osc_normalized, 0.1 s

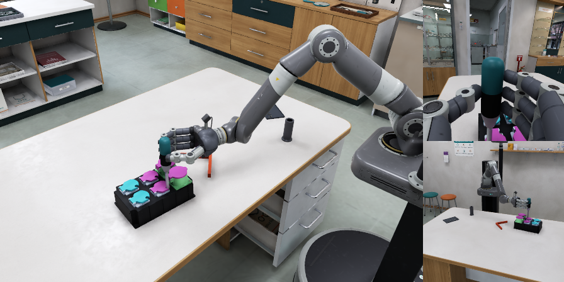R 587 604 230, 31 95 1, 95 -31 0, 29, tips 0 -30 176, 30 23 178, 0 23 178, -30 23 178. Base. Camera -129 1197 915, 55 -61 -57, -74 -67 1

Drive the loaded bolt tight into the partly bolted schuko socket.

[0.000, -0.002, -0.009, 0.000, 0.000, 0.000, 0.81, 0.000, 0.000, 0.000, 0.000, 0.000, 0.000, 0.000, 0.000, 0.000, 0.000, 0.000, 0.000, 0.000, 0.000, 0.000]
